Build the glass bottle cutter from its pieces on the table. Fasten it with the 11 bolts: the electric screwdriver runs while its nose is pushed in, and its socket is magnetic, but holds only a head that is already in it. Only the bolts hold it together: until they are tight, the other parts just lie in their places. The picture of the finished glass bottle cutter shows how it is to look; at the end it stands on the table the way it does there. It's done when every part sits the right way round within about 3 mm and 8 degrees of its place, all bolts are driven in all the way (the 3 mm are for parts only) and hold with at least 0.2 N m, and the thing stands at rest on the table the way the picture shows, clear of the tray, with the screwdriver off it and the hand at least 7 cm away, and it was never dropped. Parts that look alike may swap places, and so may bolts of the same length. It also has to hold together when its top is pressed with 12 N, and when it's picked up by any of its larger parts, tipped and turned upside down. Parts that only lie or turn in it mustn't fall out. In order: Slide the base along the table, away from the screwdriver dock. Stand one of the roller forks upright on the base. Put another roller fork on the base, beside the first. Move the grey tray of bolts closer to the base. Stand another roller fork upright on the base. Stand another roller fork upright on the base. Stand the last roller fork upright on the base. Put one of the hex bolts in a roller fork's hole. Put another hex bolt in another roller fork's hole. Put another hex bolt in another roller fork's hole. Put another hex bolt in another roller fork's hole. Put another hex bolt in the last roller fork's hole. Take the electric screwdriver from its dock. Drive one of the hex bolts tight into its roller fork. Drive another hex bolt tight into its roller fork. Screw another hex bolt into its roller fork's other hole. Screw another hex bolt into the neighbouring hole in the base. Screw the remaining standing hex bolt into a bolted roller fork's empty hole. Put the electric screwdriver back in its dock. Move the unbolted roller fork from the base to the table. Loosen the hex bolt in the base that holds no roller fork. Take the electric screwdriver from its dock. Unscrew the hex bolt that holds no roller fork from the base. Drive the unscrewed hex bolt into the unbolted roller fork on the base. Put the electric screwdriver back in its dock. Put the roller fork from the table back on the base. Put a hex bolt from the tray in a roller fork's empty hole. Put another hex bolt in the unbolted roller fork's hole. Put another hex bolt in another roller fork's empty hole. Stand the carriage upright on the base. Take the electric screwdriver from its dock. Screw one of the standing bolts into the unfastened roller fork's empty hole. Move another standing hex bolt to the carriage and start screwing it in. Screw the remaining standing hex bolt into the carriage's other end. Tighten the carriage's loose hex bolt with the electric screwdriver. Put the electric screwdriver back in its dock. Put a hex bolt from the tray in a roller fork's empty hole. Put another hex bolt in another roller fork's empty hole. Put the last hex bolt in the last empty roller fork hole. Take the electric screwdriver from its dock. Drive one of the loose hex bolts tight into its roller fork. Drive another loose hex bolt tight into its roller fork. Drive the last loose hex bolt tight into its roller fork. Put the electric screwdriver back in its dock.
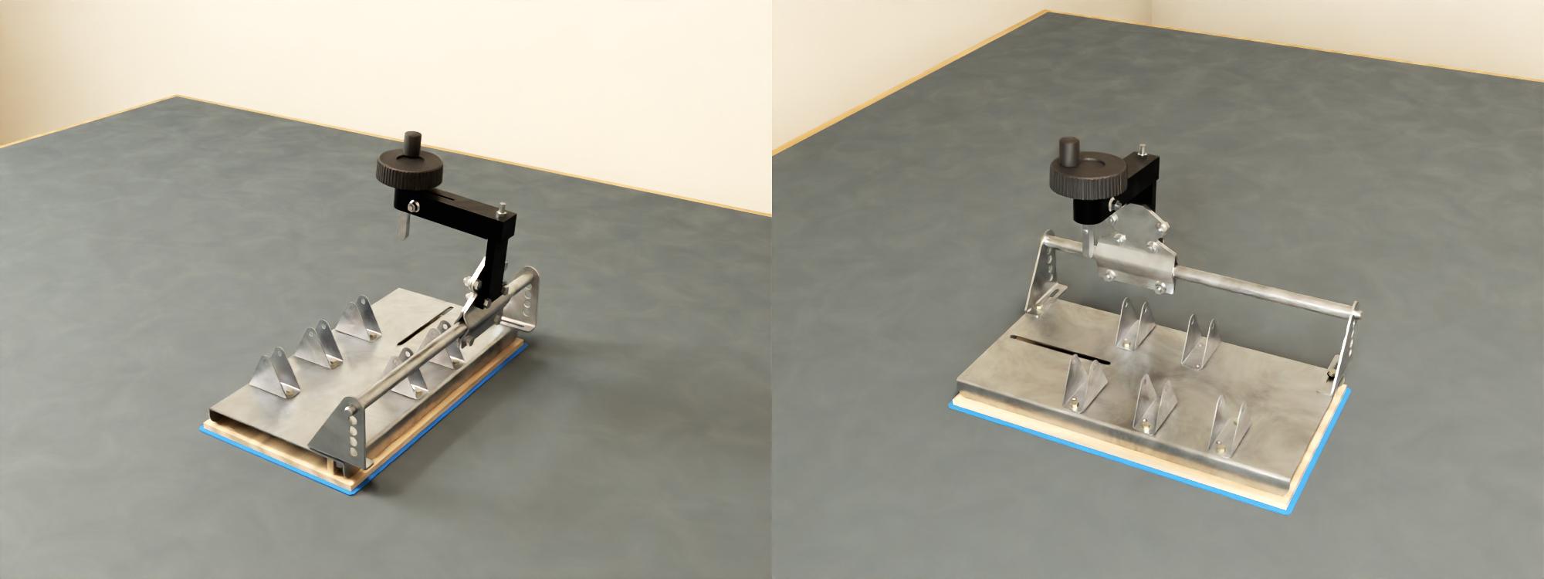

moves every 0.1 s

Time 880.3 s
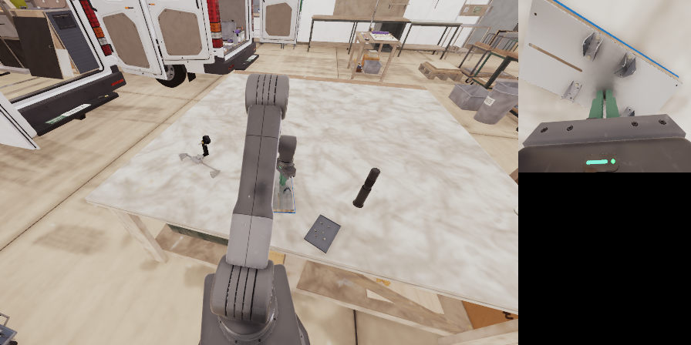C543 R528680419498600498449501586005e504549368

hold
hold
hold
hold
